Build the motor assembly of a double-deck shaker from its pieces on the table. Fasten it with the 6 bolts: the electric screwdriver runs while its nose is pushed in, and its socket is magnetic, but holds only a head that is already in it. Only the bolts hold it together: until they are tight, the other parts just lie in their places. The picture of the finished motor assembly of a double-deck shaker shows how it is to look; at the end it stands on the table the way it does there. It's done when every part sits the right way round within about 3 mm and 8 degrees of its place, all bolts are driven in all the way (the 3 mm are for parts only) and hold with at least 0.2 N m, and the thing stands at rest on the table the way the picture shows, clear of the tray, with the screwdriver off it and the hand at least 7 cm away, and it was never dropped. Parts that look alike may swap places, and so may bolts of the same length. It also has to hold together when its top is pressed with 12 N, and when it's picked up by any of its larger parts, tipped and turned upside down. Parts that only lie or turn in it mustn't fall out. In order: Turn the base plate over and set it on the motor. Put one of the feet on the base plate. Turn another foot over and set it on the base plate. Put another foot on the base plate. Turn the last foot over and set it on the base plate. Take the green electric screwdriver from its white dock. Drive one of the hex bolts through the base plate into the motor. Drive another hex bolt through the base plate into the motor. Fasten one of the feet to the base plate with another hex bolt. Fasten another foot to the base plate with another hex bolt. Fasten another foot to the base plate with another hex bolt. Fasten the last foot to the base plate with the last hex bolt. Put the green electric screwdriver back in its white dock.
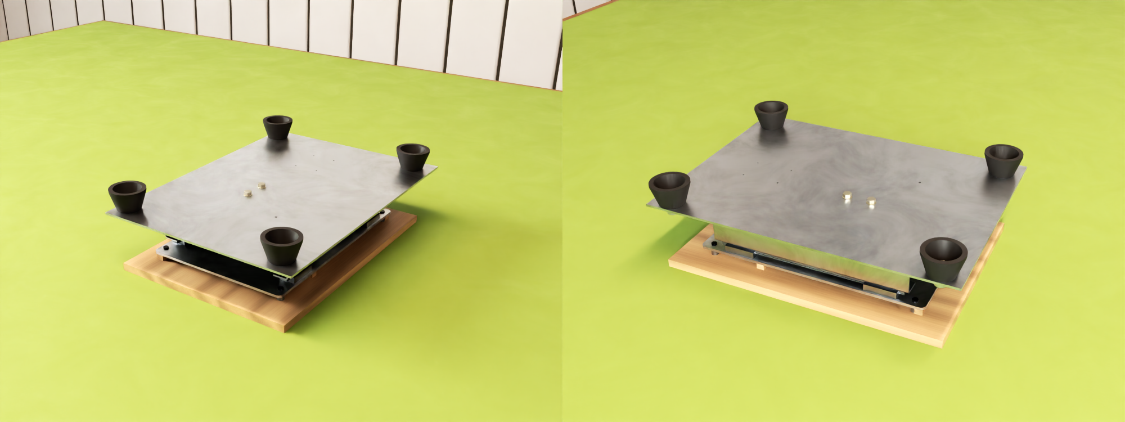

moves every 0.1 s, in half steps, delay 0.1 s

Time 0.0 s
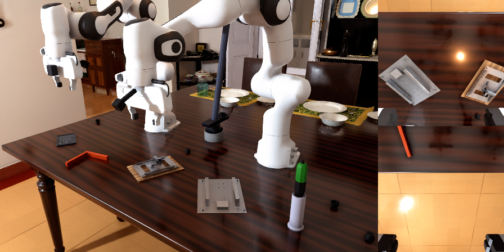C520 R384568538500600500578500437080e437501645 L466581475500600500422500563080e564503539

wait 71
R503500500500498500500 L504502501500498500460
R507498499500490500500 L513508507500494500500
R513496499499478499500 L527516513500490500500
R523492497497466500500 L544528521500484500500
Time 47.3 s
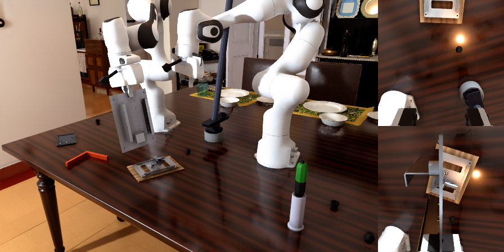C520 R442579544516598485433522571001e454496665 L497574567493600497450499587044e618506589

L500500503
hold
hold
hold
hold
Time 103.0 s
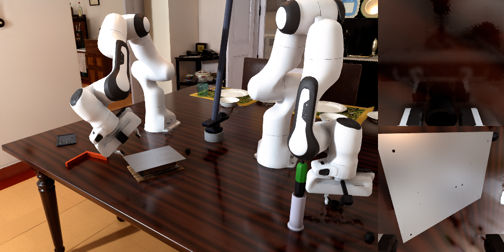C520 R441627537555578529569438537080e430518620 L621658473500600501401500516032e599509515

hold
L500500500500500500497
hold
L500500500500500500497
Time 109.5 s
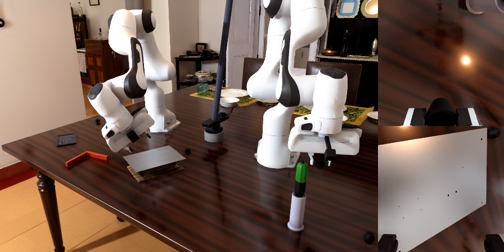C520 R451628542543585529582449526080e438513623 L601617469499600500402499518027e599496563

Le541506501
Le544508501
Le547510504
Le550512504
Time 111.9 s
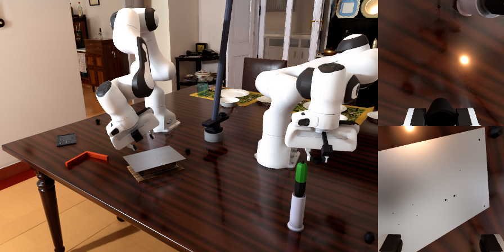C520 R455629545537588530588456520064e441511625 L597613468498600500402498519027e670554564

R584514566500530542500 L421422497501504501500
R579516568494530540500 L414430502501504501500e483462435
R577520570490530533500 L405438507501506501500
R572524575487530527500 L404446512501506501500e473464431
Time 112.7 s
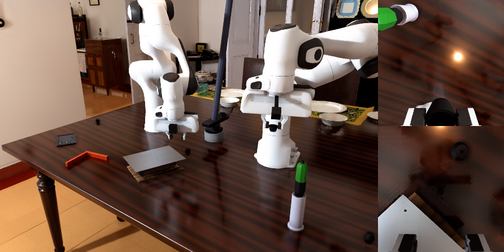C520 R487637574503599512597500475044e459501643 L560586471498600501403498525027e660538538

R541522564486520503500 L401480543503506500500
R528518545490514501500 L404486548501506501500e452466449
R518512527493508501500 L407492554500506500500
R507506513 L410498560500506500500e449470458
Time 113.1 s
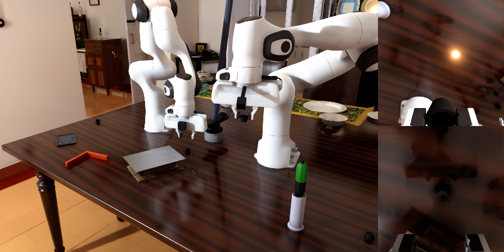C520 R496641587500600501592500460044e462500647 L540581480498600502404498528027e650530527

L413506565500506500500
L418514571501506501500e446474466
L422522575
L428528578500504500500e442474473
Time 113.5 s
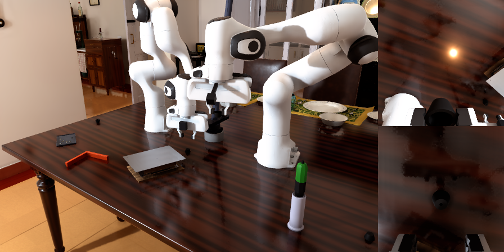C520 R497642589500600500591500459044e463500647 L521582494499600502405499532027e639523519

L434536578500506500500
L439546578500506500500e439474482
L449556577499504501500
L458566574499504501500e438476492
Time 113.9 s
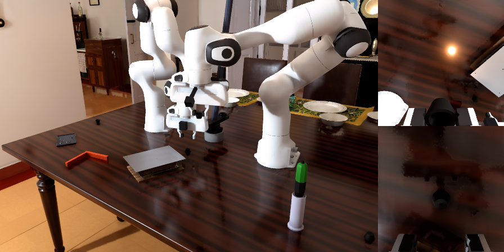C520 R497642589500600500591500459044e463500647 L507589510500600502406499535027e625517515

L465574569500504500500
L471582567501504501500e429476500
L476586564500504503500
L478586562500504503500e412474514
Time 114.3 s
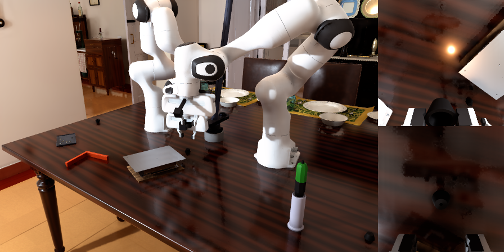C520 R497642589500600500591500459044e463500647 L499604525501600501407500537027e610511515

L478586565499504501500
L478588565499504501500e390476534
L480588559
L485584544e397496533
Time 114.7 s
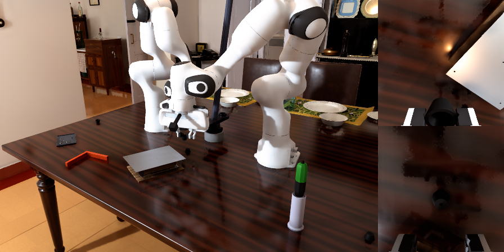C520 R497642589500600500591500459044e463500647 L494623539501600500408501540027e589505520

L490572527500502503500
L494556511e446520486
L499538504
hold
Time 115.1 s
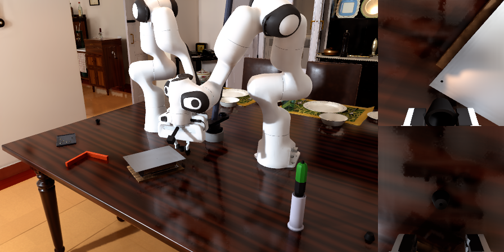C520 R497642589500600500591500459044e463500647 L491638546500600500409500541027e571506524

L501506499
hold
hold
hold
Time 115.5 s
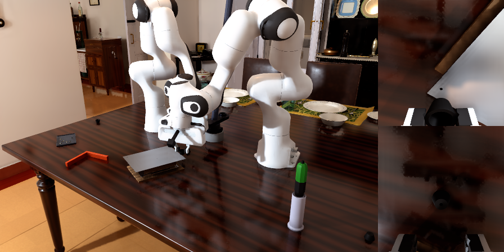C520 R497642589500600500591500459044e463500647 L491640546500600500409500541027e569508522

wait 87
R500502500
R500516500 L499506501
R499532499 L499514501
R499548499 L499520501
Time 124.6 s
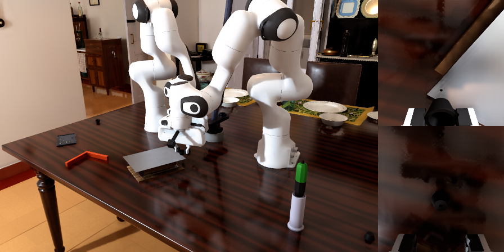C520 R497644589500600500591500459044e463501645 L491641546500600500409500541027e569508522

R499554499 L499518499
R499548501 L499514499
R499536501 L500510500
R501522501
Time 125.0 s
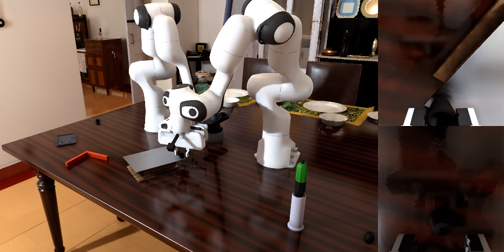C520 R496654589500600500591500459044e466506634 L491645546500600500409500541027e566510520

R501516501 L500502500500500500515
R501512499
R500512500
R500512500
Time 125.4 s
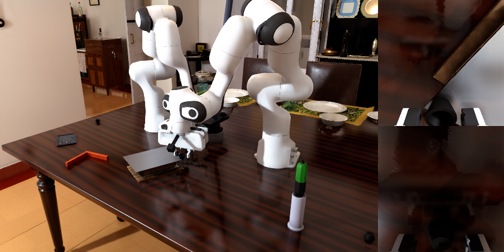C520 R496658589500600500591500459044e468509630 L491645546500600500409500541041e565511519

R500510500
R500506500
hold
hold
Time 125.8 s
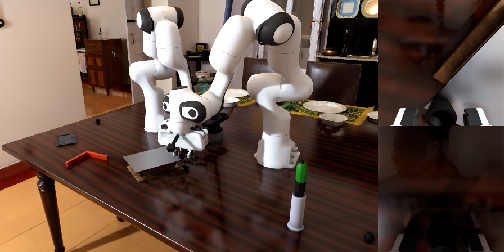C520 R497660589500600500591500459044e469510629 L491645546500600500409500541042e565511519

R500500500
R500500500500500500497
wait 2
R500500500500500500497
R500500500500500500497
R500500500500500500497
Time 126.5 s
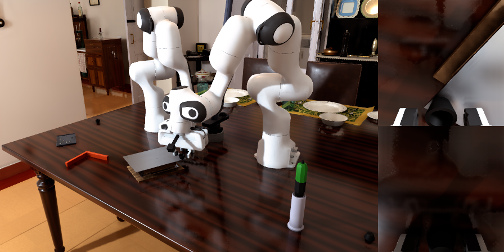C520 R497660589500600500591500459040e469510629 L491645546500600500409500541042e565511519

R500500500500500500497
R500500500500500500497
R500500500500500500497
R500500500500500500497
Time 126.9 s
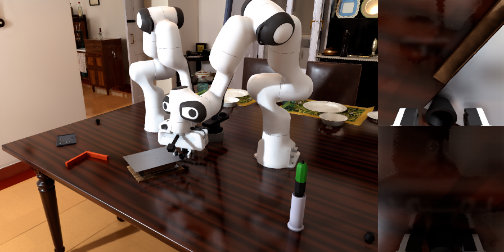C520 R497660589500600500591500459034e469510629 L491645546500600500409500541042e565511519

R500500500500500500497
R500500500500500500497
R500500500500500500497
R500500500500500500497
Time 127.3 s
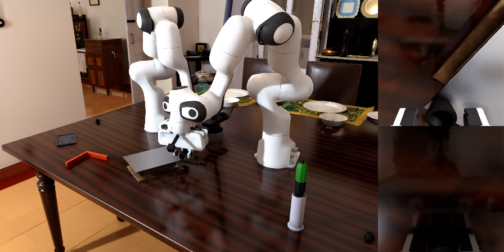C520 R497660589500600500591500459028e469510628 L491645546500600500409500541042e565511519

R500500500500500500497
hold
R500500500500500500497
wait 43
R500494500 L500492500
R500480500 L500478500
R496460499503500500500 L501458493
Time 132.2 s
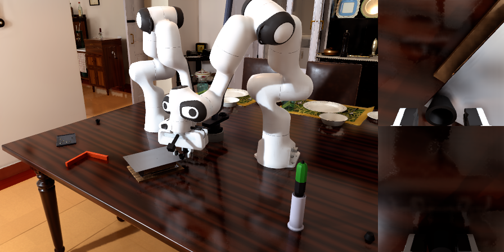C520 R497659589500600500591500459026e469510629 L491644546500600500409500541042e565510520

R487438496506500500500 L504438479501498499500
R465428490513498499500 L508428458504494496500
R436434487524494496500 L514436429506490491500e581494481
R421442489532492487500 L515446408508488489500
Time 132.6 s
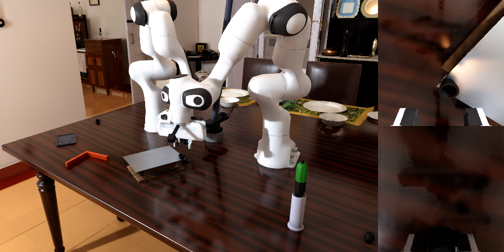C520 R491646587500600506592502461026e462503639 L492631540501600501408501539042e577505524

R426444497534492474500 L517450404510488487500
R442442502531494463500 L521448408511488489505
R463446500522494452500 L525444409517486489500e566520467
R482450496511494446500 L528438412524484490500
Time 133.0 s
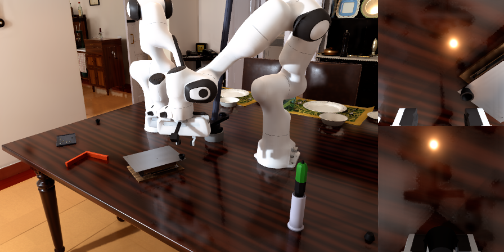C520 R478635587520594527594491466026e456498650 L496620520508599509405505531047e592507517

R496456487501496445500 L528434421534484491500
R501460476493498445500 L525432438542484494500e555542456
R506464466483500446500 L515442467552484501500
R507468459474504449500 L500454497555484510500
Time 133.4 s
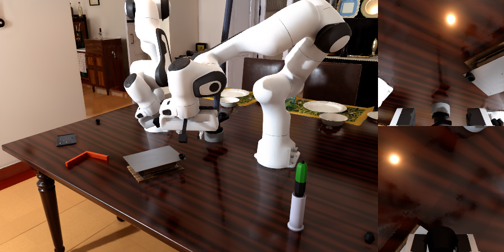C520 R477626584553580527584454470026e453498652 L502607506510593535402502521047e605513510

R506470452469506452500 L485470521554484517503
R501472448465508456500 L472484537552482524500e539572449
R497474441460510461500 L459494547548482531500
R494476438459512465500 L449498548544480535497
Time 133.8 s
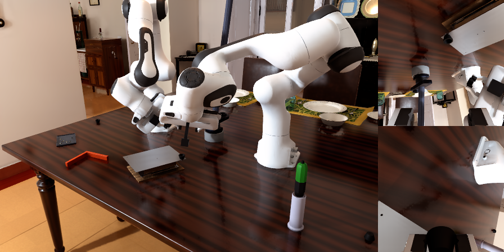C520 R478620573578562507563424483026e450498650 L498601511491573568402482507050e614526500

R487478436455514469500 L444504548540478539500e530592453
R481480434452516472500 L441510545535474544500
R474482432450518476500 L438514540531472545500
R469482432449520480500 L436516533526470545500
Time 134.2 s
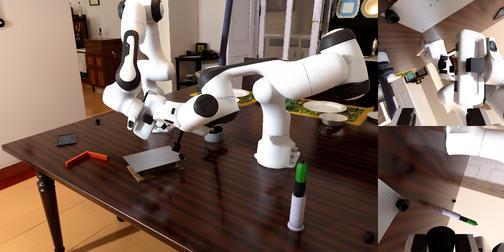C520 R475615560589542482544410506026e445500644 L486602521462546580412456483047e620544490

R463482432449522486500 L436518521523466545500e501632467
R457484435449522489500 L438518517519464544500
R452482438449524492500 L443518511516466541503
R449484441450526493500e482516473 L451516510513470535500e479620493
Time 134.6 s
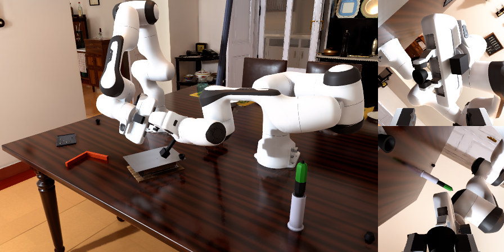C520 R467611546588522458538414534026e440503639 L473605525434517573436436457047e620570483

R452484446455526494500 L463512506510478527500e479586499
R457490455460522497500 L476508504506486517497
R466492466470516499500 L487506501
R477496477482512499500 L496502501501496501497e496504499
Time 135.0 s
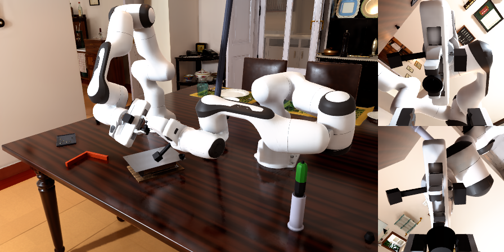C520 R458608536580504440543427553026e436507633 L466607526423500564455429446047e616590482

hold
hold
hold
hold
hold
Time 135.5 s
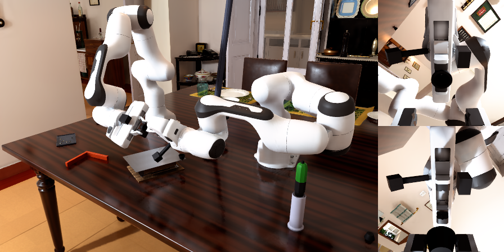C520 R456608534578500437545429555026e434508631 L466607526422500563456429445044e616590482

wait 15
L499500501
L490502507
L480502514e472492492
L469502520
L465500521e453494487
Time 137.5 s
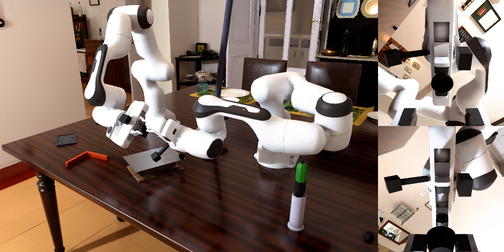C520 R456608534578501437545429554026e434508631 L464608528422500563455429445044e613590481

L468502524
L475500520
L479500518
L482500516
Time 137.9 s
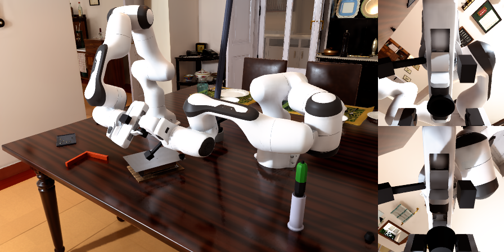C520 R456608534578501437545429555026e434508631 L457608532422500563455429445044e604590480

L489500509
L496500501
hold
L500500500500500500497
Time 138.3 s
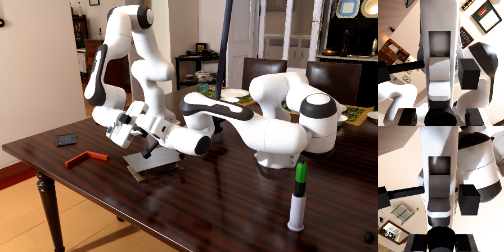C520 R456608534578500437545429554026e434508631 L454608534422500563456429445044e601591479

L500500500
L500500500500500500497
hold
L500500500500500500497
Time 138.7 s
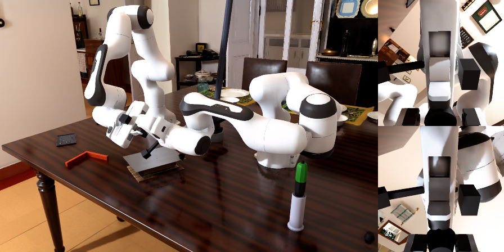C520 R456608534578500437545429555026e434508631 L454608534422500563456429445039e601591479

hold
L500500500500500500497
hold
L500500500500500500497
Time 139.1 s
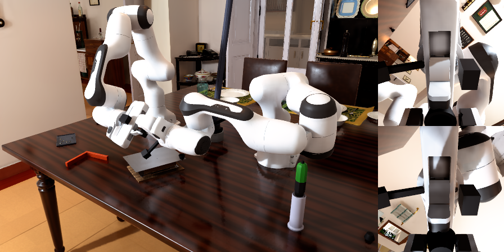C520 R456608534578500437545429555026e434508631 L454608534422500563456429445033e601591479

hold
L500500500500500500497
hold
L500500500500500500497
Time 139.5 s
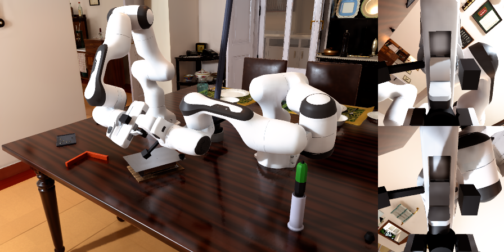C520 R456608534578500437545429555026e434508631 L454608534422500563456429445027e601591479

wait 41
R500500500499500499518
hold
R500500500500500500500
hold
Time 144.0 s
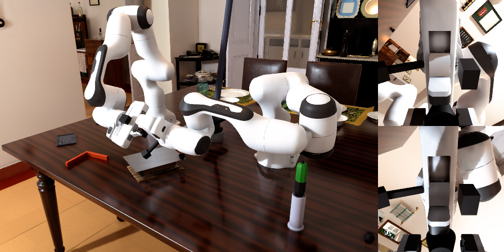C520 R456608534578500437544429555042e434509631 L454608534422500563456429445027e601591479

hold
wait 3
R494500503 L504500496
R484500513 L517500486
R465500527 L531496472497500500500
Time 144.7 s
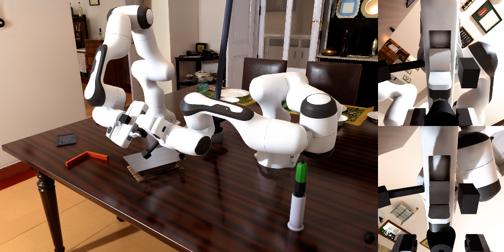C520 R455608534578500437545429555044e434509631 L455608534422500563456429445027e601591479

R445502544501500501500 L545486455492498503500
R428504555504500507500 L547466442480498506500
R420508564511502514500 L532440431463496511500
R413512568514502520500 L520420432451496516500
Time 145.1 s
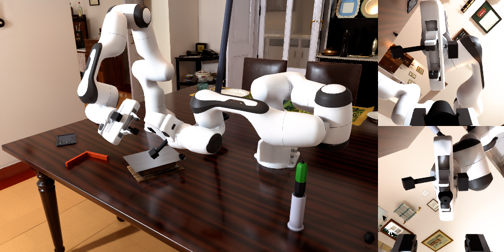C520 R443609544577504436547429553044e432507636 L464603524421504561459423452027e612584481

R413514568517502523500 L514412432446496517500
R415514571518502524500 L514416438445496516500
R417514572518502524500 L513426450443496514500
R417516575518502524500 L511440469445500513500
